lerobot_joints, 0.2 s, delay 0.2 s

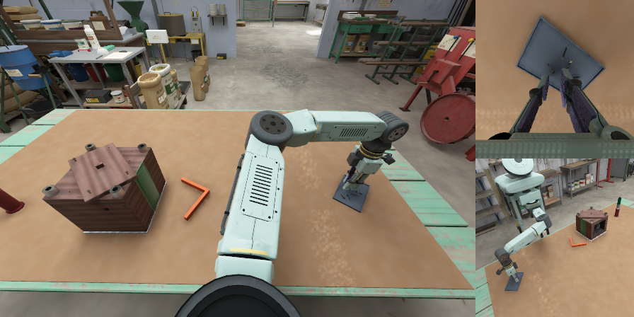R joints 5 102 99 77 76 84 14, 668 -415 41, 0 0 -100, -100 8 0, 20. Torso joints 589. Base. Head 0 43. Camera 239 0 564, 73 0 -68, 0 -100 0
{"j1.pos": 5.1, "j2.pos": 102.0, "j3.pos": 99.2, "j4.pos": 77.1, "j5.pos": 76.1, "j6.pos": 83.9, "j7.pos": 14.2, "grip.pos": 17, "t1.pos": 588.9, "forward.pos": 0.0, "left.pos": 0.0, "turn_left.pos": 0.0, "pan.pos": 0.3, "tilt.pos": 43.0}

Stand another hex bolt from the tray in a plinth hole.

{"j1.pos": 4.7, "j2.pos": 104.0, "j3.pos": 101.2, "j4.pos": 79.6, "j5.pos": 74.1, "j6.pos": 81.8, "j7.pos": -21.6, "grip.pos": 17, "t1.pos": 588.8, "forward.pos": 0.0, "left.pos": -0.2, "turn_left.pos": 0.0, "pan.pos": 0.3, "tilt.pos": 43.0}
